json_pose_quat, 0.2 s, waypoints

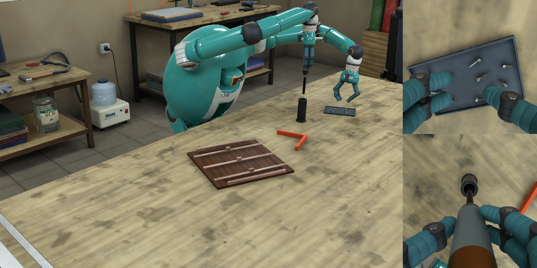R 462 141 273, 1 0 -100, 70 -71 0, 21, tips 0 -20 145, 12 17 146, -12 18 146. L 531 394 58, -5 -13 -99, 99 10 -6, 29, tips 0 21 138, 12 -25 143, -12 -25 143. Base. Camera 1552 -1543 813, -66 63 -41, 69 72 -1
{"right": {"position": [0.462, 0.141, 0.273], "rotation": [0.000, 0.925, 0.379, 0.003], "gripper": 0.021, "thumb": [0.000, -0.020, 0.145], "index": [0.012, 0.017, 0.146], "middle": [-0.012, 0.018, 0.146]}, "left": {"position": [0.531, 0.394, 0.058], "rotation": [0.025, 0.669, 0.740, -0.065], "gripper": 0.029, "thumb": [0.000, 0.021, 0.138], "index": [0.012, -0.025, 0.143], "middle": [-0.012, -0.025, 0.143]}, "base": [0.000, 0.000, 0.000]}

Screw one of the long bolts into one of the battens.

{"right": {"position": [0.462, 0.141, 0.274], "gripper": 0.006, "thumb": [0.000, -0.005, 0.139], "index": [0.012, 0.006, 0.142], "middle": [-0.012, 0.005, 0.141]}, "left": {"position": [0.530, 0.393, 0.054], "rotation": [0.027, 0.660, 0.748, -0.067], "gripper": 0.025, "thumb": [0.000, 0.019, 0.136], "index": [0.012, -0.024, 0.142], "middle": [-0.012, -0.023, 0.141]}}
